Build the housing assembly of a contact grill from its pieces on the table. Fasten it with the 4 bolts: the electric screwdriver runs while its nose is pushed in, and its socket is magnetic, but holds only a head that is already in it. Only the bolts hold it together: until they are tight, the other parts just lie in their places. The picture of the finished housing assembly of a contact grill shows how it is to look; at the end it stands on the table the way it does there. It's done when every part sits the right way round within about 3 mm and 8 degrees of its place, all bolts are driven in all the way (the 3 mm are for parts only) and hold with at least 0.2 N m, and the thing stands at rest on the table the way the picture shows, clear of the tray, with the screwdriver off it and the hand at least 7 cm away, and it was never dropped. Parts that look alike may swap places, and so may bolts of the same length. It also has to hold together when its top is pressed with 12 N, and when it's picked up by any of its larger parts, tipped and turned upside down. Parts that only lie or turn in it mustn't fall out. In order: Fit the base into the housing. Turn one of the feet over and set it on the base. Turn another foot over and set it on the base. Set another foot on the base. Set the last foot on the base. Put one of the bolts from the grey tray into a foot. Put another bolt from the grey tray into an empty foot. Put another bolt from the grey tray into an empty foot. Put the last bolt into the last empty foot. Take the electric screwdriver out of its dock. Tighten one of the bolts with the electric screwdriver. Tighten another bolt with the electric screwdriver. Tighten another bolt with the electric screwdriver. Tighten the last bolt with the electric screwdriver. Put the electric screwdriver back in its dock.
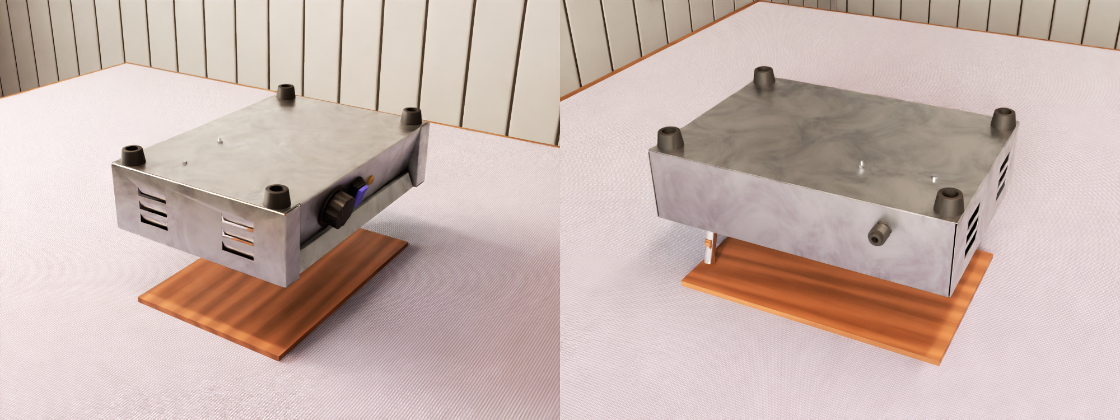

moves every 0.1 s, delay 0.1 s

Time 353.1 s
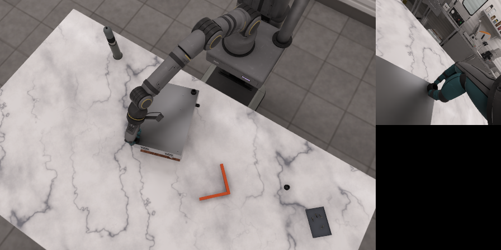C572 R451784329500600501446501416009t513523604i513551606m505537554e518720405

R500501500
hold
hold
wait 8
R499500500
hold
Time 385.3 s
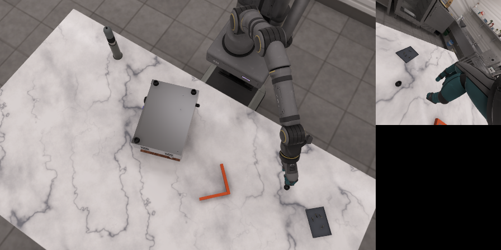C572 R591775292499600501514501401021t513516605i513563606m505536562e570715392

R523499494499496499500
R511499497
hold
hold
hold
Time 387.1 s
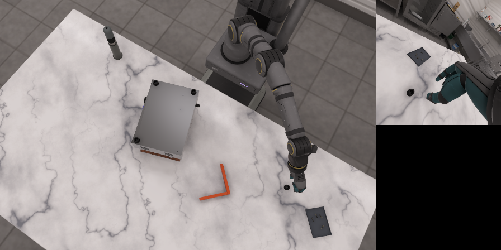C572 R604795288499600501521502402021t513516605i513563606m505536562e575741388

R499534502e499550505
R499530502e498548505
R499524503e498543506
R498518503e498537506
R498510503e498529506
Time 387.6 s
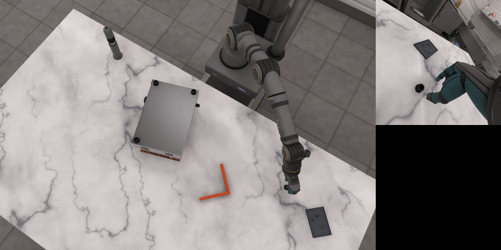C572 R604813288499600502521502402021t513516605i513563606m505536562e575755387

Re498521505
Re498514504
hold
hold
hold
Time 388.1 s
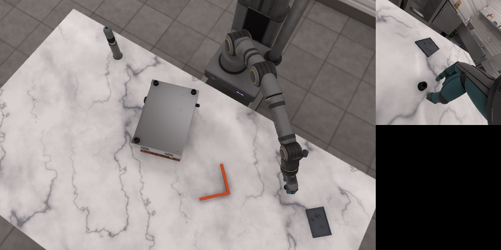C572 R604815288500600501521501402021t513516605i513563606m505536562e575762389

hold
hold
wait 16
R502502500
R505507500
R508512500
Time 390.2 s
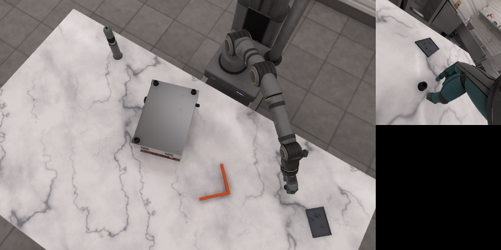C572 R604816288500600501521501402021t513516605i513563606m505536562e575762389

R509514500
R507514499
R503513500
R500512500
R500510500
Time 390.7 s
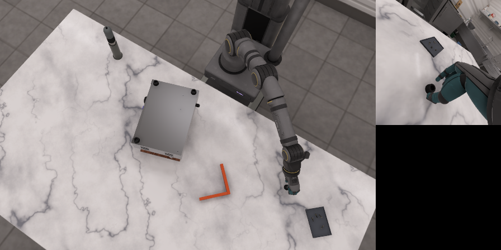C572 R607822288500600501521501402021t513516605i513563606m505536562e577765388

R500507500
hold
hold
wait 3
Rt500501500i500497500
Rt500505500i500493500
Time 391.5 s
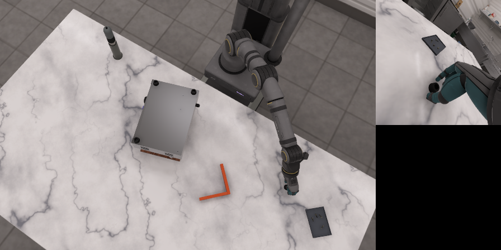C572 R608825288500600501521501402021t513516605i513563606m505536562e577766387

hold
Rt500505500i500493500
Rt500505500i500492500
Rt500505500i500493500
Rt500505500i501492500
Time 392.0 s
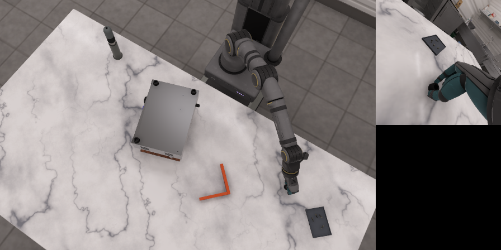C572 R608825288500600501521501402010t513522605i513554606m505536562e577766387

Rt500503499i501494498
R499500501t500507498i501490497m500500498
Ri501491496m500500497
Rt501511497i501490497
Rt501510498m500500497
Rm500500497
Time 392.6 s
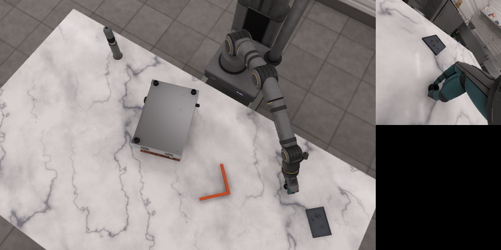C572 R608825288500600501521501402009t513522605i513551606m506536560e577766387

hold
Rm500500497
hold
hold
Rm500501498
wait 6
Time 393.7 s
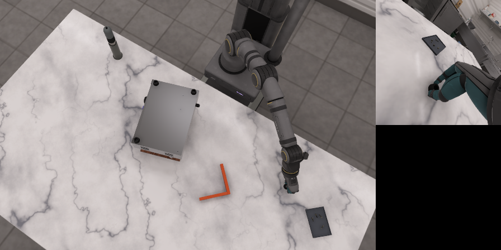C572 R608825288500600501521501402010t513522605i513551606m506537554e577766387

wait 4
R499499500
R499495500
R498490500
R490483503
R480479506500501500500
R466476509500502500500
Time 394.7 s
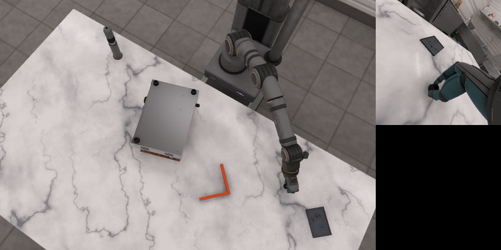C572 R607822288500600501520501402009t513522605i513551606m506537554e576765388

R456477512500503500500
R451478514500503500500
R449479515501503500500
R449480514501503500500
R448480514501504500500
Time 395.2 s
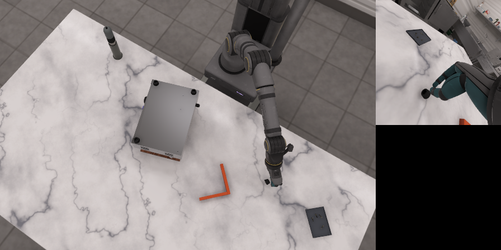C572 R588812293500600500517500401000t513529603i514543604m506537554e567751395

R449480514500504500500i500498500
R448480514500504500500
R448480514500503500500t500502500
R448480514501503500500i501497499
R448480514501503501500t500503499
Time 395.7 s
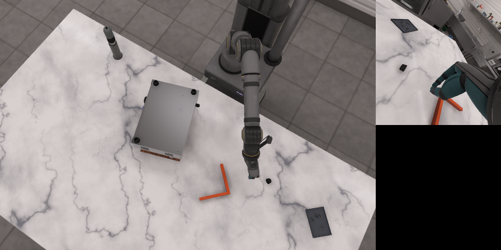C572 R562802300500600500510500401000t513531603i514541604m506537554e558742403

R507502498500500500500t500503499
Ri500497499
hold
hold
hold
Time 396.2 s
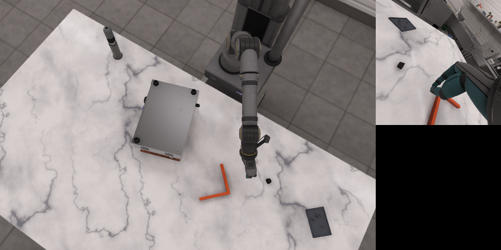C572 R562802300500600500510500400000t513531603i514541604m506537554e557742403

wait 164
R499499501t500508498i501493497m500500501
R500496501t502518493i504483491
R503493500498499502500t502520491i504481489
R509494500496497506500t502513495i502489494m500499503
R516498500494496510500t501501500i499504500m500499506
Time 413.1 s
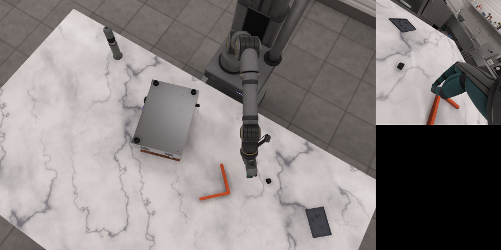C572 R563800300498600499511499401000t512533603i515539604m506537555e557741404

R522504500492495514500t501490502i498516502m500499507
R525508500492494516500t500494502i498511502
R527510500492493518500t500490501i498512501
R528510499492493519500t500497500i499503500
R532513499493493522500t500493500i499507500
